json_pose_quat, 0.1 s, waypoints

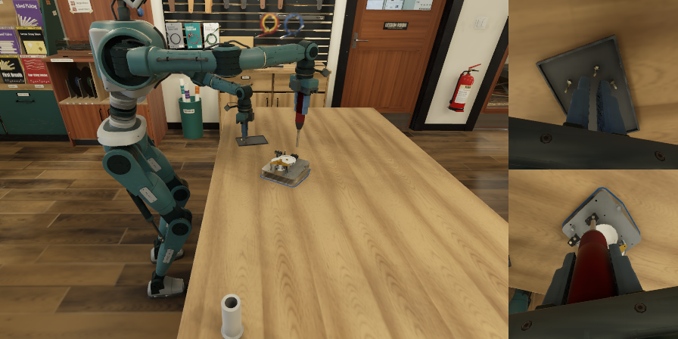R 630 -247 254, 0 1 -100, 30 -95 -1, 36. L 477 65 36, 0 0 -100, 54 84 0, 10. Base. Camera 204 -1240 605, 21 84 -50, 97 -23 1
{"right": {"position": [0.630, -0.247, 0.254], "rotation": [0.003, -0.989, -0.150, 0.002], "gripper": 0.036}, "left": {"position": [0.477, 0.065, 0.036], "rotation": [0.003, 0.282, 0.959, 0.000], "gripper": 0.010}, "base": [0.000, 0.000, 0.000]}

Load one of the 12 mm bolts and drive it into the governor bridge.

{"right": {"position": [0.629, -0.247, 0.254], "rotation": [0.008, -0.989, -0.150, 0.006], "gripper": 0.000}, "left": {"position": [0.474, 0.067, 0.017]}}
